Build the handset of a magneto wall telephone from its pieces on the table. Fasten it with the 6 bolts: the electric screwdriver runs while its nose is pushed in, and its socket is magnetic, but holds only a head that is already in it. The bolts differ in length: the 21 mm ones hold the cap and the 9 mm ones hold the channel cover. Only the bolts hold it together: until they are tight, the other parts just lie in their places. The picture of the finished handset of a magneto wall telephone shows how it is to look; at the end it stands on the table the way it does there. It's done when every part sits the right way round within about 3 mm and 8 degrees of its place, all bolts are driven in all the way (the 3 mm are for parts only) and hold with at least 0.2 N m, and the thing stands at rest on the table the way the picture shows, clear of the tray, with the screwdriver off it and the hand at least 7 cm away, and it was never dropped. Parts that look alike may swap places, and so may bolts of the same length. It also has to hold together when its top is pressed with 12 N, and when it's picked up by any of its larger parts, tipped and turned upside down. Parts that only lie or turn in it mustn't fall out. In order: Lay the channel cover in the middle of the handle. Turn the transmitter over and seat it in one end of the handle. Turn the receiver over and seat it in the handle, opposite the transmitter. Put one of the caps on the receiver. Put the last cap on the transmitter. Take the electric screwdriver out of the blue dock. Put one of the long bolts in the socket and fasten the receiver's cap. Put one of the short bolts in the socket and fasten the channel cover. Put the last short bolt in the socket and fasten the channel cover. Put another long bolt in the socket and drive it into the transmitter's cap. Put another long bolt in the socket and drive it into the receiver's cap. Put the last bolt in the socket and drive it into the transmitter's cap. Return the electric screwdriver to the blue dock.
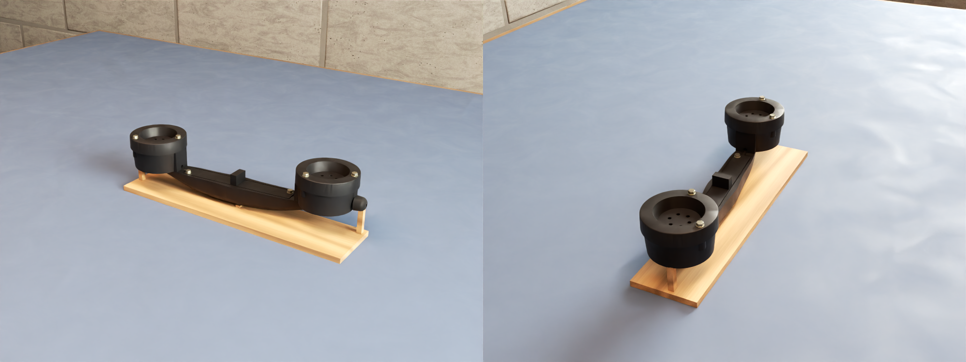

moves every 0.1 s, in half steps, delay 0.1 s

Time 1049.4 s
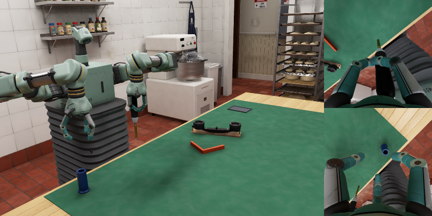C517 R423597503500600500418500557070t500457645i537521645m463521646e353549502 L468599570492599509421499438032t500490636i492482641m459503643e506550626

B498464499
B498455499
B498447499
B498441498
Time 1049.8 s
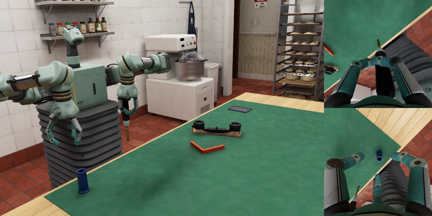C517 R412597491500600500418500557070t500457645i537521645m463521646e344549493 L457599559492599509421499438032t500490636i492482641m459503643e497550616

B498437498
B498435498
B498434498
B498436498
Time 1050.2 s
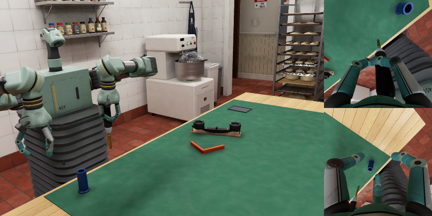C517 R394597471500600500418500557070t500457645i537521645m463521646e327549474 L440599539492599509421499439032t500490636i492482641m459503643e481550597

B498439498
B498445499
B498452499
B499460499
